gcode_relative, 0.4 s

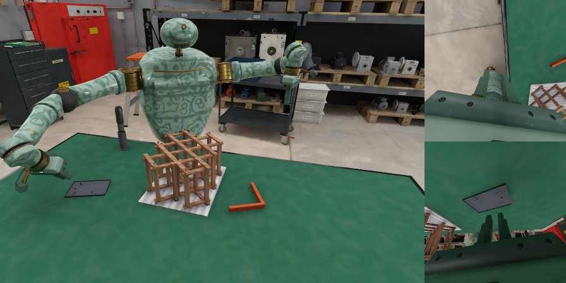R 458 -522 103, -47 34 -82, -47 -88 -9, 13. L 440 419 274, 0 0 -100, 56 -83 0, 26. Base. Camera 1312 -309 628, -82 33 -47, 37 93 2

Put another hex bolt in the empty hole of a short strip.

T1 G91 G1 X-23.8 Y-5.2 Z-52.2 A-2.9 B3.8 C-2.0 S13.2
